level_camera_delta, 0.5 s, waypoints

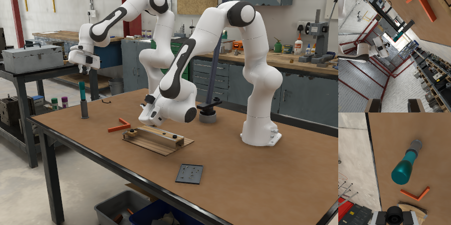R -502 401 1914, -5 90 -44, 63 37 68, 21. L -116 456 1485, -71 0 71, -50 71 -50, 34. Camera 686, 0 33 95, 100 1 0

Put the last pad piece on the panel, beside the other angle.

R615501349462521451493 L500500500
